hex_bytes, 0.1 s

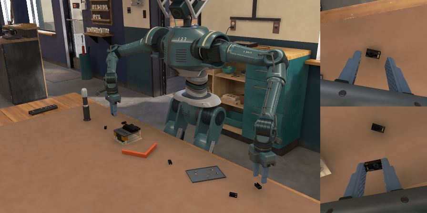R -285 630 1716, 0 100 0, -54 0 84, 28. L 372 675 1074, 0 100 0, 30 0 -95, 43. Base. Camera 722, -1 33 94, 100 3 0

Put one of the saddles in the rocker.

8157847EA7FE7FE8F0FFF8008008008008008009C5800800800
